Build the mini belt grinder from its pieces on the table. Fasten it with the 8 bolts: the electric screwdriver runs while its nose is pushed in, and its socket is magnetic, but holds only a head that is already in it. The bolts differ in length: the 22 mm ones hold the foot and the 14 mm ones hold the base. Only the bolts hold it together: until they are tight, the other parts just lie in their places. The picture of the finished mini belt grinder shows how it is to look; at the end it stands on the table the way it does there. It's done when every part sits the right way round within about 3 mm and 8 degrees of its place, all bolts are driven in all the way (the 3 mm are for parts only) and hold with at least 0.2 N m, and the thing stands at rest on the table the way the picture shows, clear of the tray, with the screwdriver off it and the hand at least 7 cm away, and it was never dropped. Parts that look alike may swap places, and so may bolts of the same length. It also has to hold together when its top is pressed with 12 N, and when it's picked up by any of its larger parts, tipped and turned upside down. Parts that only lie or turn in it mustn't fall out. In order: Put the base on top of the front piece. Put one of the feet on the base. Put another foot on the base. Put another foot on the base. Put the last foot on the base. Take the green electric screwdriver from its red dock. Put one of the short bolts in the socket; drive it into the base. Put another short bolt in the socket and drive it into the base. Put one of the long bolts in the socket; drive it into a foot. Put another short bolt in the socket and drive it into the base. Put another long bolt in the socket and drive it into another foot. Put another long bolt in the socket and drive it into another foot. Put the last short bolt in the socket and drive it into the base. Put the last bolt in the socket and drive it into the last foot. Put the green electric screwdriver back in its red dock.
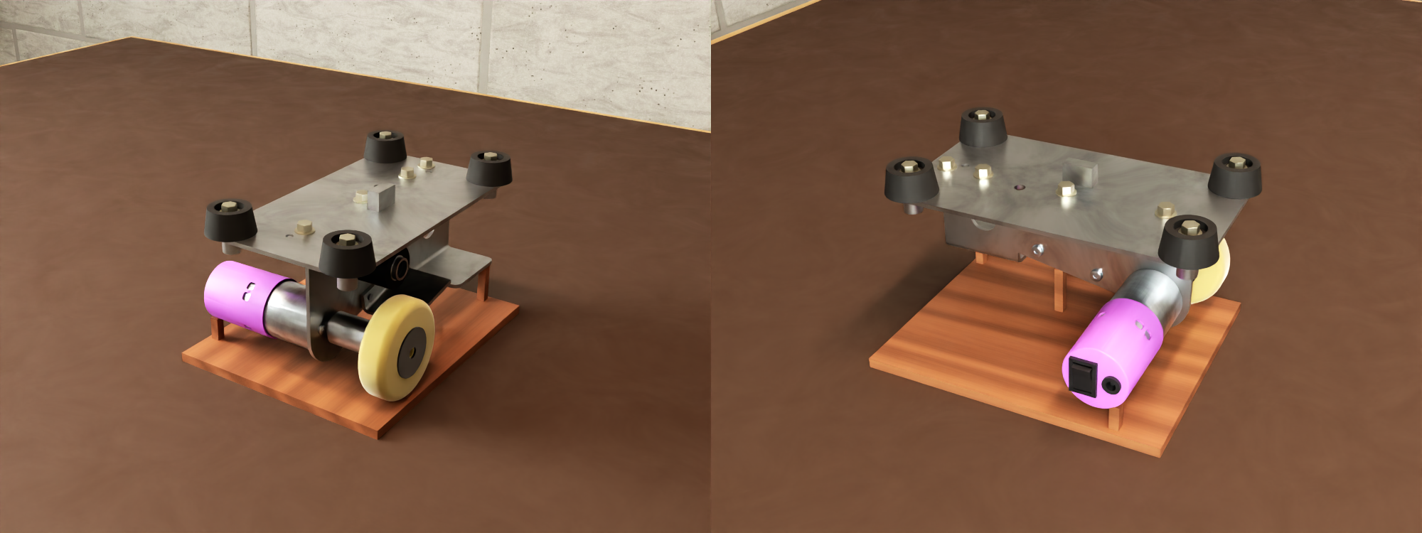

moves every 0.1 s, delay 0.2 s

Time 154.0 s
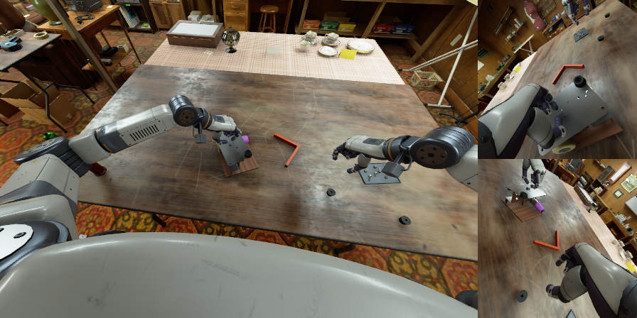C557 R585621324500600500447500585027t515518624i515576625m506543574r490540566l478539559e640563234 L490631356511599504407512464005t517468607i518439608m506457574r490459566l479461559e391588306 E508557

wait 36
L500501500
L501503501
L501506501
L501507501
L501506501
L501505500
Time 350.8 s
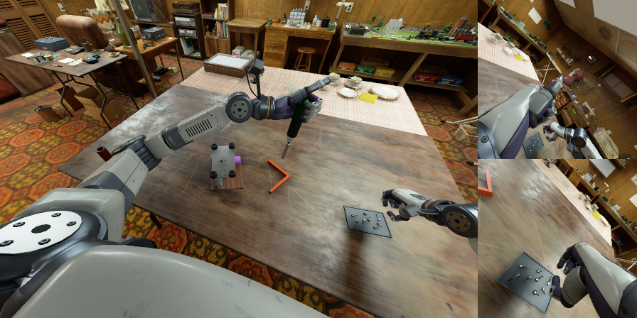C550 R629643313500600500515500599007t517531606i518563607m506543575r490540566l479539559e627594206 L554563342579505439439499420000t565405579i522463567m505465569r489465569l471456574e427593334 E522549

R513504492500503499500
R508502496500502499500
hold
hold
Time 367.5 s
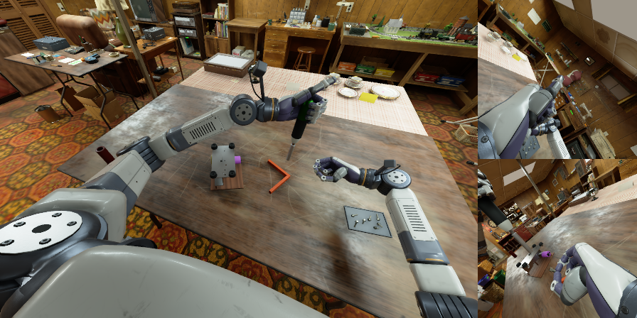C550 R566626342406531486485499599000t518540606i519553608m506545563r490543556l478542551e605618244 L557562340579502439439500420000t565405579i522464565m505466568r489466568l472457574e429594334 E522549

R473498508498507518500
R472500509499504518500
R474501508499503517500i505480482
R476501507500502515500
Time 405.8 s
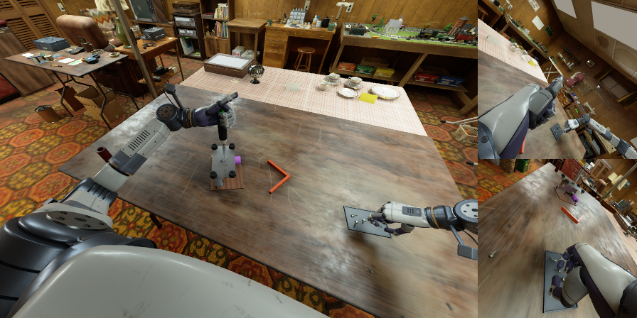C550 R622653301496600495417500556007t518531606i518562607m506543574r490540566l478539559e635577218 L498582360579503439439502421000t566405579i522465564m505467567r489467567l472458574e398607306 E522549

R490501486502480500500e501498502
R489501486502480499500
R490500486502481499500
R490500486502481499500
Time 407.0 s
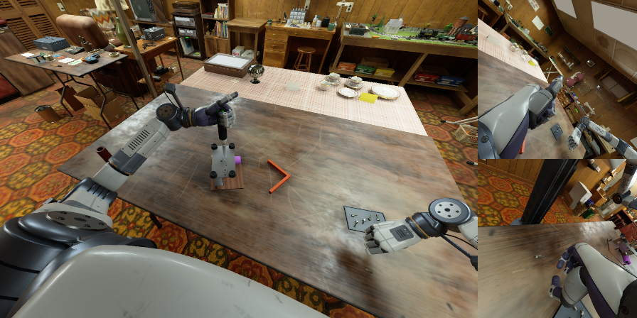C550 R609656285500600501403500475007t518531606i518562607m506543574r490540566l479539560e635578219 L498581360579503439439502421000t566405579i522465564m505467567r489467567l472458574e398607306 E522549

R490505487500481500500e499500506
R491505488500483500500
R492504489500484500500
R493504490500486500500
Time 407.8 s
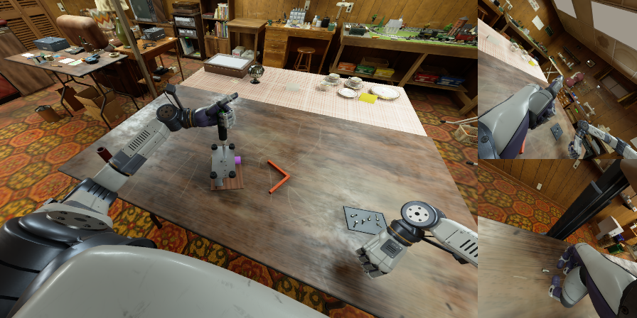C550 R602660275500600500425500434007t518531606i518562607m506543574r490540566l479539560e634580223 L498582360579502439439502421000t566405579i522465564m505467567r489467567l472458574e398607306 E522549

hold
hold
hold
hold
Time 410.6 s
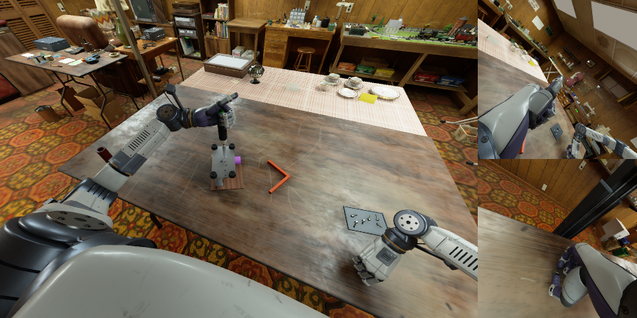C550 R603668272500600501427501432004t518533606i518562607m506543574r490540566l479539559e633583223 L498582360580503439439502421000t566405579i522465564m505467567r489467567l472458574e398607306 E522549

Ri500497499m500500497r500500497l501501497
Rt500500501i500499501m500500497r500500497
Rt500501500i500498500m500500497r500500497l500500498
Rt500502500i500497500m500500497r500500497l500500498
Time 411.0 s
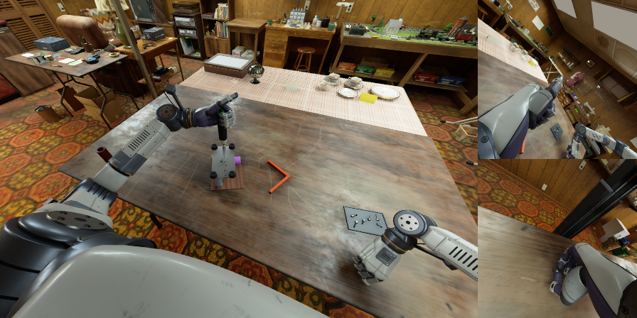C550 R603668272501600501427501432000t518539604i519557605m506543570r490540562l479540556e633583222 L498582360579502439439502421000t566405579i522465564m505467567r489467567l472458574e398607306 E522549

Rt500504499m500500497l500500498
Ri500497499m500500497r500501497l500501498
Rt500504499m500500497l500501498
Ri500496499m500501498
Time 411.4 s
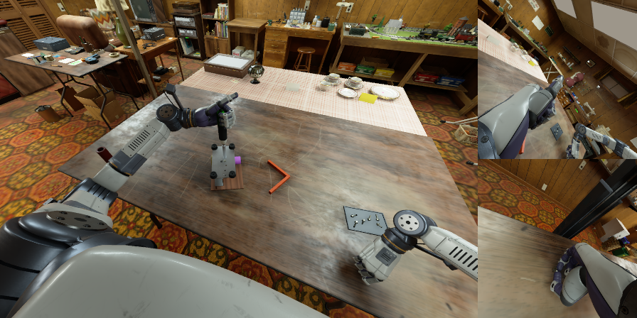C550 R603668272501600501427501432000t518539605i519556606m506543566r490540559l479540553e633583222 L498582360580502439439502421000t566405579i522465564m505467567r489467567l472458574e398607306 E522549

R500499499i501496499r499501499l500501499
R501498499m500502499
R501495500t501505498i501495498r500501499
R500493500r500502499
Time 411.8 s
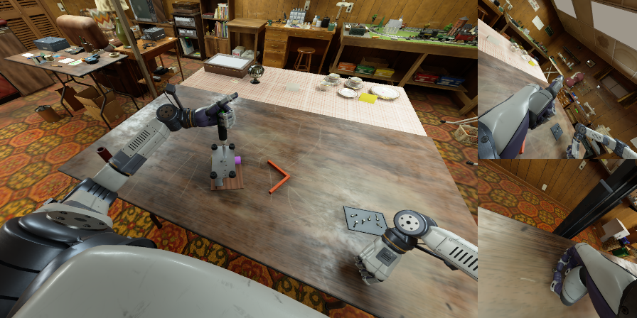C550 R603668272501600501427501432000t518539605i519555607m506544563r490541557l478541551e633583222 L498582360580502439439502421000t566405579i522465564m505467567r489467567l472458574e398607306 E522549

R500490500
R500488500
R500491500
Rt501505498
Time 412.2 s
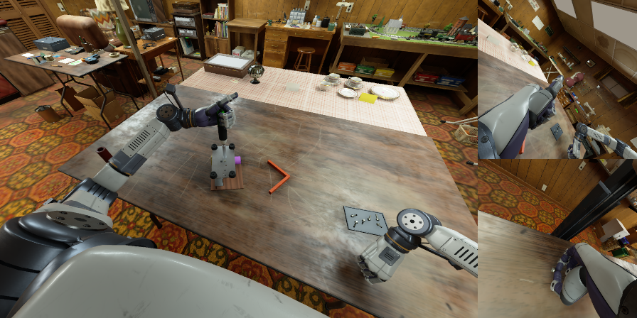C550 R603664272501600501427501432000t518540605i519555607m506545563r490543556l478542551e634582221 L498582360580502439439502421000t566405579i522465564m505467567r489467567l472458574e398607306 E522549

R500500500
Rt500505498
Ri501495497
R500498500t500507496i501492496
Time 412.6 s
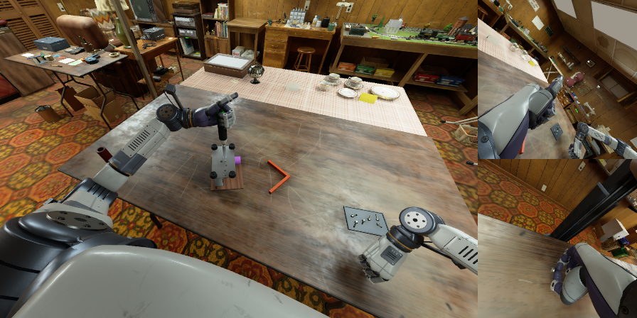C550 R603663272501600501427501432000t518540605i519555607m506545563r490543556l478542551e634581221 L498582360580503439439502421000t566405579i522465564m505467567r489467567l472458574e398607306 E522549

R500495500t501511494i502489494
R500493500i502489493
Rt502512493
Ri502489493
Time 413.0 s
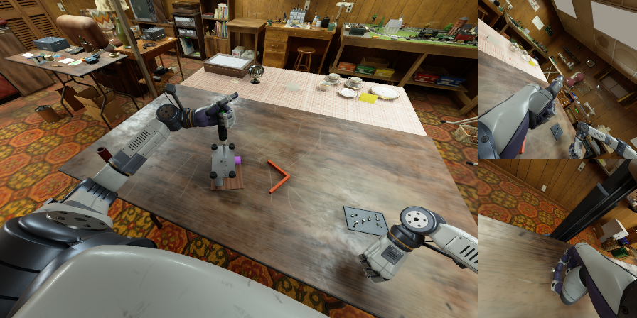C550 R603662273501600501427501432000t518540606i519555608m506545563r490543556l478542551e634581221 L498582360579503439439502421000t566405579i522465564m505467567r489467567l472458574e398607306 E522549

hold
hold
hold
hold
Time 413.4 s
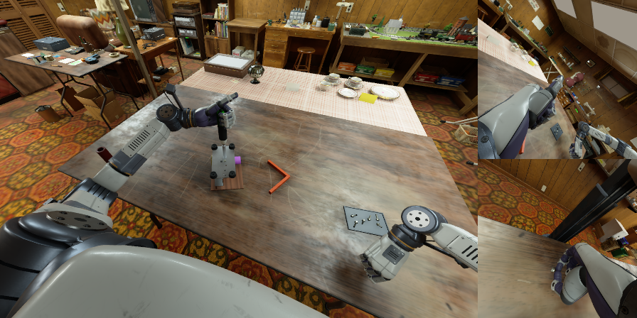C550 R603661272501600501427501432000t517541605i519555608m506545563r490543556l478542551e634580221 L498582360580503439439502421000t566405579i522465564m505467567r489467567l472458574e398607306 E522549

hold
R499498502499503500500 L501493499
R497496504498506500500 L502484497
R494493507498511499500t502511494 L510479495501500501500
R492491508498514498500 L520482492
R491489510498517498500e502495501 L529486490
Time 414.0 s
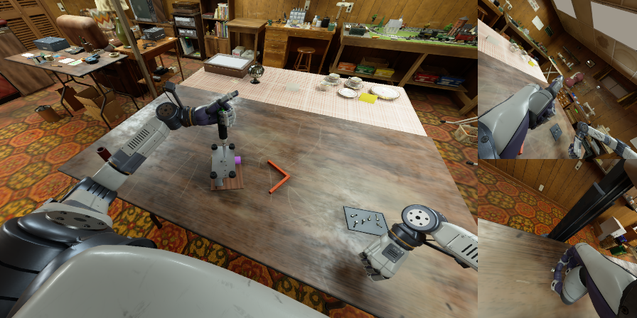C550 R603660273501600500424500435000t517541605i519555608m506545563r490543556l478542551e634580221 L498579360580502439439503421000t566405579i522465564m505467567r489467567l472458574e398606307 E522549

R492489511497518498500 L533489489
R491488511496519499500 L534490489
R490488512496519499500 L532490490e512496514
R490489513495519498500 L531490489
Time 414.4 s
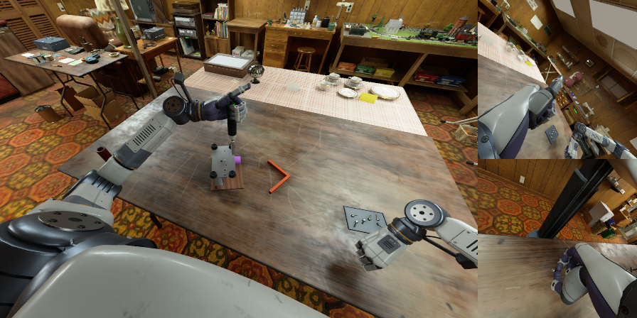C550 R599656277503600496412501453000t517541606i519555608m506545563r490543556l478542551e635578222 L508573356579503439439502421000t566405579i522465564m505467567r489467567l472458574e401604312 E522549

R489489515494519499500 L532489489
R488489516493519499500 L532489489
R488489516492518499500 L532490490
R488489517492518500500 L532490490
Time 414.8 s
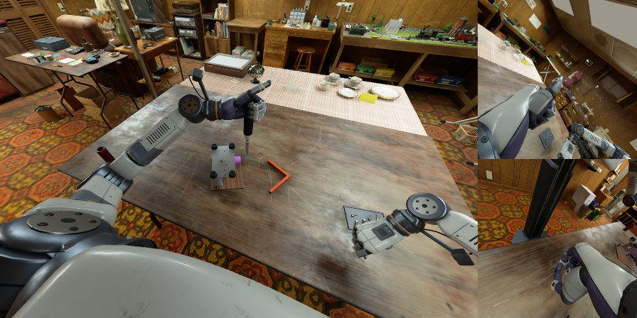C550 R595651282503599487402500479000t517541606i519555608m506545563r490543556l478542551e635578223 L522569352579503439439503421000t566405579i522465564m505467567r489467567l472458574e408603318 E522549

R488488517493518500500 L532490489
R488489517492518500500 L531490489e518491516
R488489517491517501500i502488492 L532490489
R488489518491517503500 L532491490
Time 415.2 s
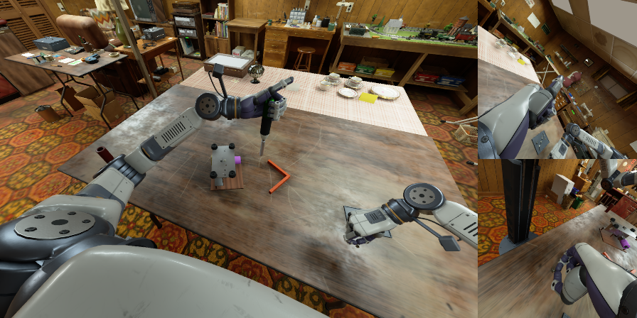C550 R590646289498597476400500505000t517541606i519555608m506545563r490543556l478542551e634579227 L535565347579503439439503421000t566405579i522465564m505467567r489467567l472458574e415602324 E522549

R488490519491517503500i502488492e498499513 L531493491
R488491518491517503500i501488491 L528496491
R488491518490517504500 L525499490
R488490517491517504500 L520502492
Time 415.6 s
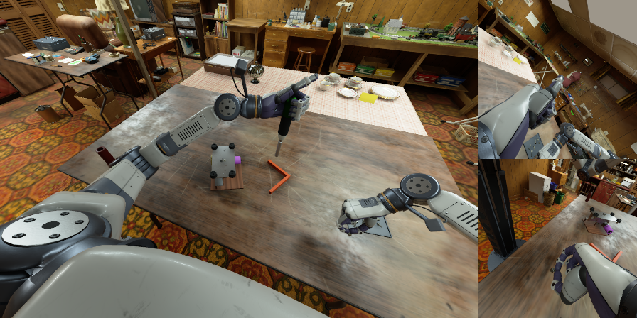C550 R585642296488593465404499529000t518541606i521555608m506545563r490543556l478542551e633580232 L548562343579503439439502421000t566405579i522465564m505467567r489467567l472458574e425599330 E522549

R488490517491516505500i503488492 L516503494
R489491517491516506500 L510502497e506498502
R488491517491516507500
R488492517491516508500
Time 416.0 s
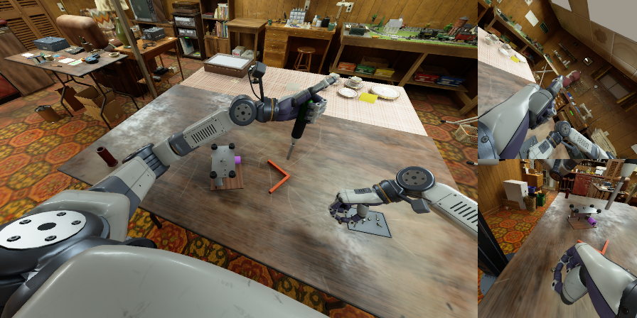C550 R579637303474586457414499551000t517541606i519555608m506545563r490543556l478542551e632580237 L557562340579503439439502421000t566405579i522465564m505467567r489467567l472458574e432599332 E522549

R489492517492516508500
R489492517492516509500
R488492517492515509500
R488492516492515509500
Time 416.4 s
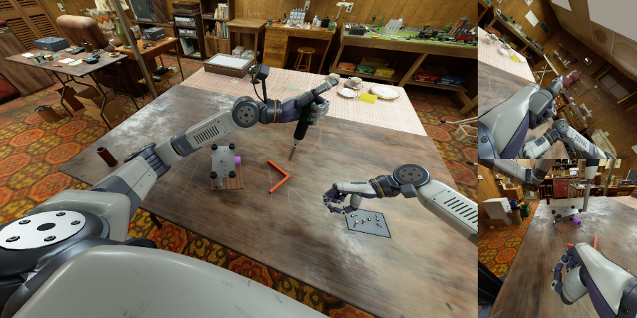C550 R574634310455577455428499570000t517541606i519555608m506545563r490543556l478542551e631583239 L558563340580503439439503421000t566405579i522465564m505467567r489467567l472458574e433599332 E522549

R488492516492516510500t503510494
R488493515493516511500
R487495515494515512500e498506499
R487496515495514512500i503488491
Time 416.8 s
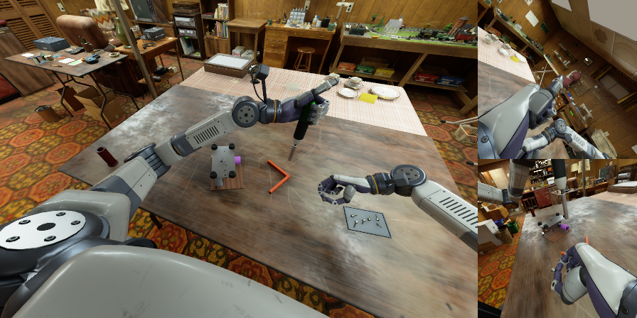C550 R568630318435564458445499584000t518541606i519555608m506545563r490543556l478542551e629585240 L558563340580503439439502421000t566405579i522465564m505467567r489467567l472458574e432599332 E522549

R488496516496515512500
R488496516496515513500
R488497515496515513500
R488497515496514513500e491522494
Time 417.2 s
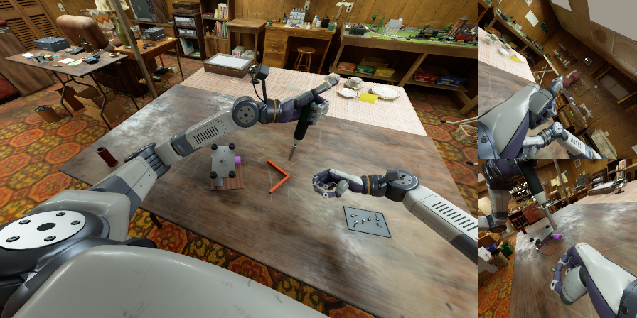C550 R563627325418549469464498593000t518541606i519555608m506545563r490543556l478542551e628588239 L558563340580503439439502421000t566405579i522465564m505467567r489467567l472458574e432599332 E522549

R487496516496514513500e487528493
R484497518497512515500e481535496
R483499520498509517500e474538501
R481501521498507519500e468540506
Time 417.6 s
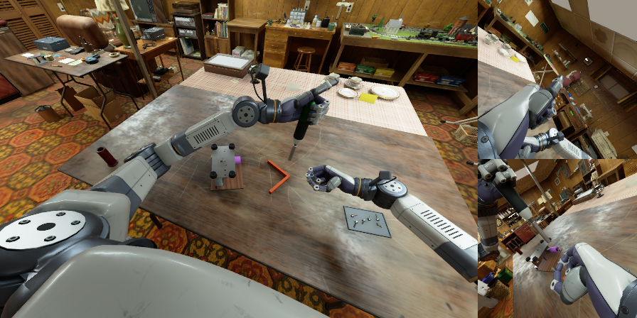C550 R557625332406531485484499599000t518541606i519555608m506545563r490543556l478542551e625597237 L558563340580503439439502421000t566405579i522465564m505467567r489467567l472458574e432599332 E522549

R482501522498505519500e464538509
R483501520499504517500e464534510
R485500517500504515500e465529509
R487500515500503513500e467524508
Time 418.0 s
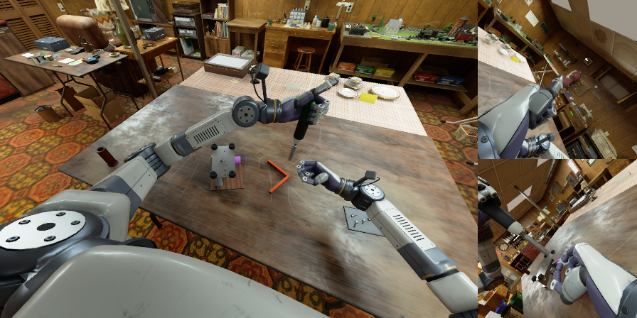C550 R550624341400506494494499600000t518541606i519555608m506545563r490543556l478542551e612612239 L558562340580503439439503421000t566405579i522465564m505467567r489467567l472458574e432599332 E522549

R489500513499502512500t501510494
R490501510499502509500
R492501507500502507500e482510504
R496500504
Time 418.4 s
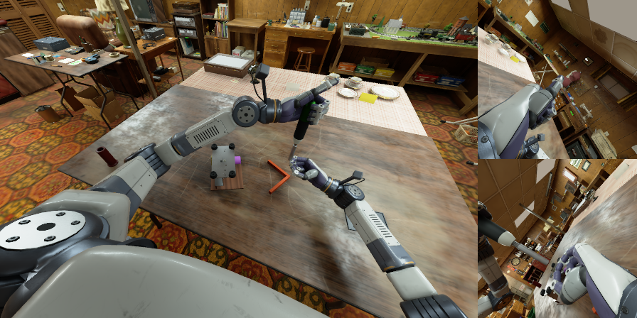C550 R544623348401486498499499600000t518541606i519555608m506545563r490543556l478542551e599622243 L558562340580503439439503421000t566405579i522465564m505467567r489467567l472458574e433599332 E522549

hold
hold
R500500500499500500500
hold
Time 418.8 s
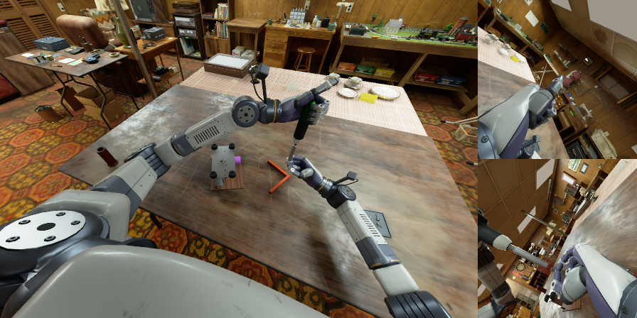C550 R542623350402480500500499600000t518541606i519555608m506545563r490543556l478542551e595625244 L558562340580503439439503421000t566405579i522465564m505467567r489467567l472458574e433599332 E522549

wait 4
Rt501510495
hold
hold
hold
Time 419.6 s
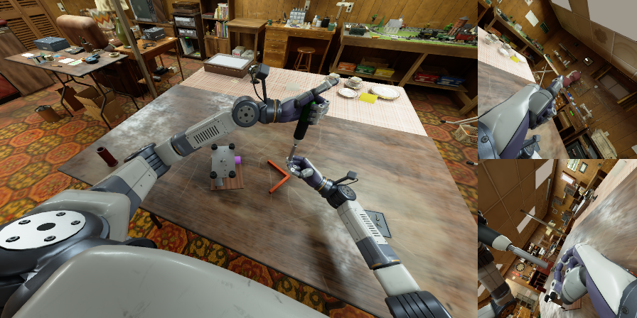C550 R542623350402480500500500600000t518541606i519554608m506545563r490543556l478542551e595625244 L558562340580503439439503421000t566405579i522465564m505467567r489467567l472458574e432599332 E522549

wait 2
R502498500
R503496500
R502495500
R500495500
R500495500
R500495500
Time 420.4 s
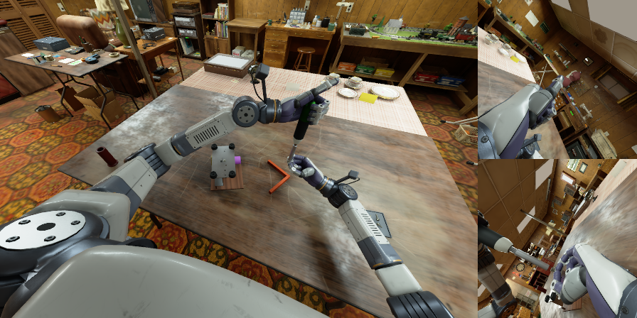C550 R543622350402480500500500600000t518541606i519554608m506545563r490543556l478542551e595624244 L558562340580503439439503421000t566405579i522465564m505467567r489467567l472458574e432599332 E522549

R500495500
R499495501
R499494501
R499494502
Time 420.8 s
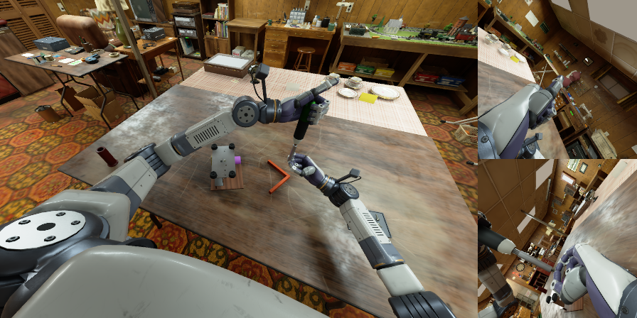C550 R543620350402480500500500600000t518541606i519554608m506545563r490543556l478542551e596624244 L558562340580503439439503421000t566405579i522465564m505467567r489467567l472458574e433599332 E522549

R499494501
R499494501
R499495500
R499497500
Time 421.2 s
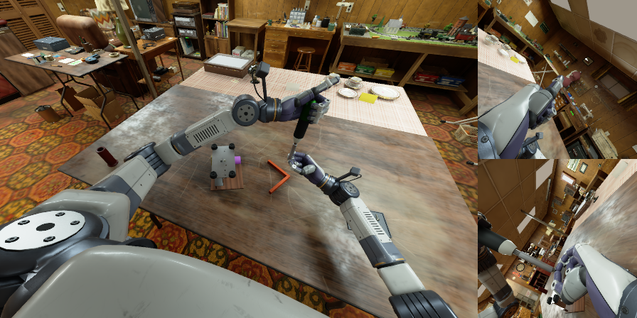C550 R543619351402480500500500600000t517541606i519555608m506545563r490543556l478542551e596623245 L558562340580504439439503421000t566405579i522465564m505467567r489467567l472458574e433598332 E522549

hold
R500498501
R501498500
R501498499
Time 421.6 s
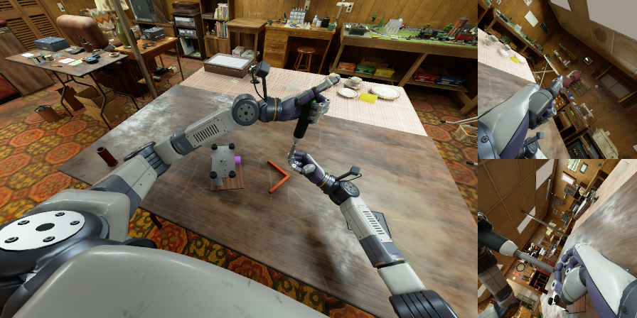C550 R543618351402480500500500600000t517541606i519555608m506545563r490543556l478542551e597623245 L558562340579504439439503421000t566405579i522465564m505467567r489467567l472458574e433598332 E522549

R500498498
R499499498
R500501498
R501503499
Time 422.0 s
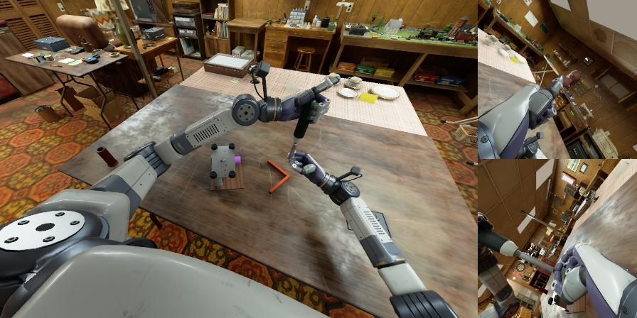C550 R543618351402480500500500600000t517541606i519555608m506545563r490543556l478542551e597623245 L558562340579504439439503421000t566405579i522465564m505467567r489467567l472458574e433598332 E522549

hold
hold
hold
hold
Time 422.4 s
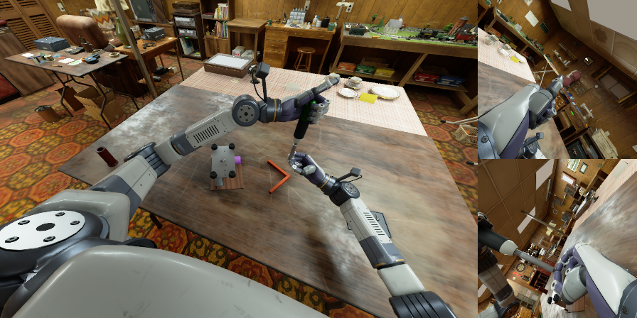C550 R543619350402480500500500600000t517541606i519555608m506545563r490543556l478542551e596624244 L558562340580504439439503421000t566405579i522465564m505467567r489467567l472458574e432598332 E522549

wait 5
R500502499
R500504499
R499507500t503510495
R499508500
R500506500
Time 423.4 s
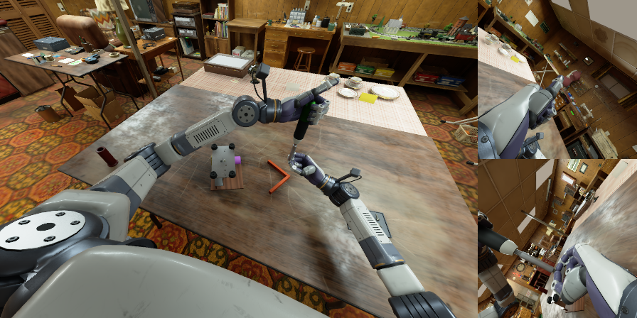C550 R543620350402480500500500600000t517541606i519555608m506545563r490543556l478542551e596624244 L558563340580504439439502421000t566405579i522465564m505467567r489467567l472458574e432599332 E522549

hold
L500499499
hold
hold
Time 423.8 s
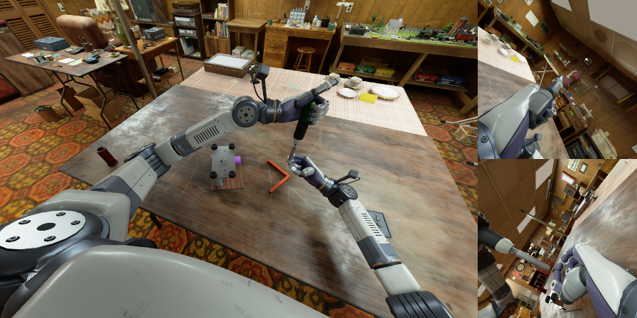C550 R543622350402480500500500600000t518541606i519554608m506545563r490543556l478542551e595624245 L558563340580503439439502420000t566405579i522465564m505467567r489467567l472458574e432599332 E522549

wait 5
R499499499
R499497498
R499496498
R500496499
R500496500t501510495
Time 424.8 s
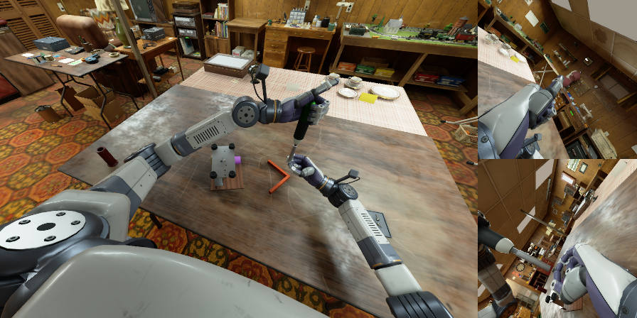C550 R543621350402480500500500600000t518541606i519554608m506545563r490543556l478542551e595624244 L558563339580503439439502421000t566405579i522465564m505467567r489467567l472458574e432599332 E522549

R500496501
R500495501
R500495501
R499494501
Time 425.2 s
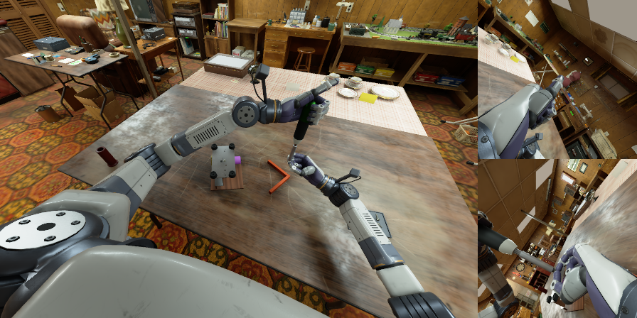C550 R543620350402480500500500600000t518541606i519554608m506545563r490543556l478542551e596624244 L558563339580503439439503421000t566405579i522465564m505467567r489467567l472458574e432599332 E522549

R499494501
R499495501i503487490
R498496500
R498497501
